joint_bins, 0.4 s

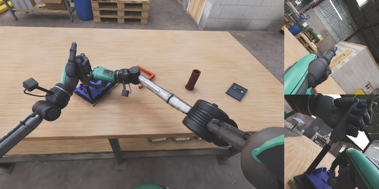R joints 50 13 -43 55 120 -45 -90, 620 54 62, 24 65 -72, 24 67 70, 0, tips 17 42 106, 19 51 107, 6 45 63, -10 43 56, -22 42 51. L joints 39 39 -53 99 60 13 74, 568 -1 229, 17 -97 14, -97 -20 -17, 0, tips 67 -95 80, 21 -42 78, 5 -38 74, -11 -36 72, -29 -45 75. Torso joints 231. Base. Head -18 42. Camera 139 -26 518, 61 -23 -76, -31 -95 4

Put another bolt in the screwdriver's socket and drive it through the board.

128 128 128 128 128 128 128 0 128 128 128 128 128 128 128 128 128 128 128 128 128 128 128 131 129 125 126 127 130 131 1 128 128 128 128 128 128 128 128 128 128 128 128 128 128 128 128 128 128 128 128 128
